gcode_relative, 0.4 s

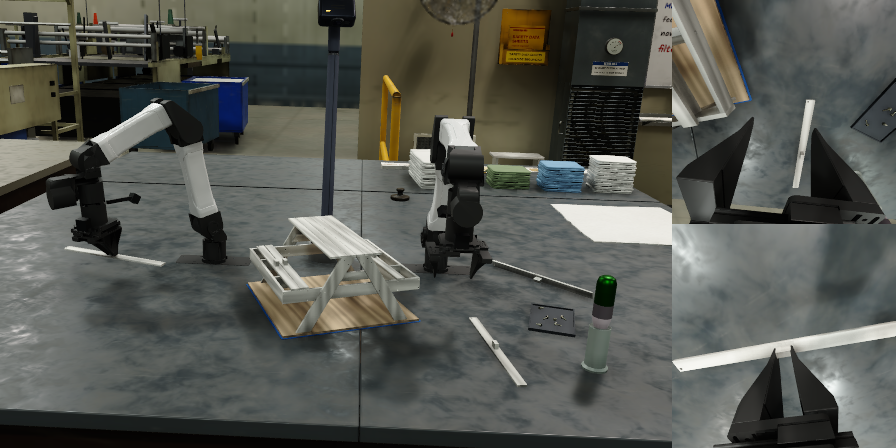R 206 -525 65, -8 4 -100, 32 95 1, 17. L 398 295 111, -1 1 -100, 1 100 1, 75. Camera 1751 82 589, -96 -3 -27, -4 100 3

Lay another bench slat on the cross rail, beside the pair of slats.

T1 G91 G1 X34.9 Y84.1 Z8.8 A0.2 B2.6 C-8.9 S13.1
